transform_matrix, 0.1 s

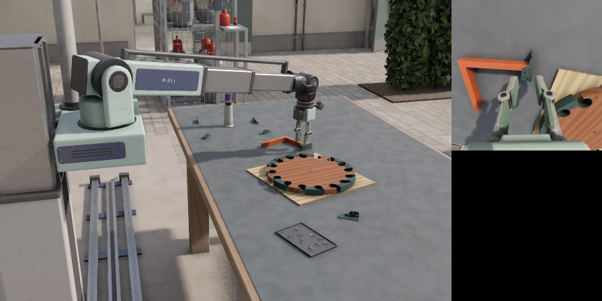R 786 361 48, -1 1 -100, 49 -87 -1, 29. Base. Camera 83 -1375 728, 21 91 -37, 97 -22 -1
matrix: 0.869 0.495 -0.007 0.786 0.495 -0.869 0.013 0.361 0.001 -0.015 -1.000 0.048; gripper: 0.029
base: 0.000 0.000 0.000

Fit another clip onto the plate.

matrix: 0.930 0.368 -0.002 0.783 0.368 -0.930 -0.001 0.360 -0.002 0.000 -1.000 0.039
